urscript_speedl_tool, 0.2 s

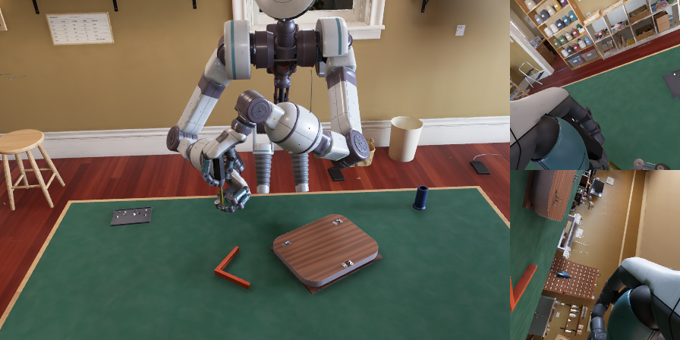R -130 864 1128, -53 18 -83, 79 -25 -56, 0, tips 24 49 133, 28 64 135, 9 55 83. L -129 735 1128, 0 100 0, 88 0 47, 22, tips 25 -37 153, 34 -79 154, 9 -79 155. Base. Camera 1795, -1 53 85, 100 3 0

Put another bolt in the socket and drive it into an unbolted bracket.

speedl(in_tool([0.000, 0.000, 0.000, 0.00, 0.00, 0.00]), a=5) # right
rq_move(255) # right
set_thumb([0.000, 0.000, 0.000]) # right
set_index([0.000, 0.000, 0.000]) # right
set_middle([0.000, 0.000, 0.000]) # right
speedl(in_tool([0.000, 0.000, 0.000, 0.00, 0.00, 0.00]), a=5) # left
rq_move(240) # left
set_thumb([0.000, 0.000, 0.000]) # left
set_index([0.000, 0.000, 0.000]) # left
set_middle([0.000, 0.000, 0.000]) # left
set_base([0.000, 0.000, 0.00])
